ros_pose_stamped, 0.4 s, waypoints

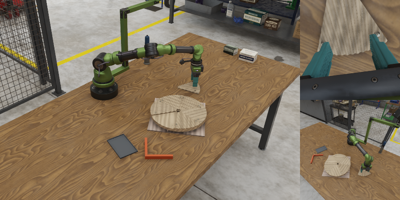R 375 420 46, 0 0 -100, -68 74 1, 68. Camera 1272 -1065 1079, -53 63 -57, 76 65 2
pose: {position: {x: 0.3754, y: 0.4196, z: 0.0460}, orientation: {x: 0.362, y: -0.932, z: -0.002, w: 0.001}}
gripper: {position: 0.0684}

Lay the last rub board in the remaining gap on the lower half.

pose: {position: {x: 0.3761, y: 0.4195, z: 0.0248}, orientation: {x: 0.362, y: -0.932, z: -0.003, w: 0.000}}
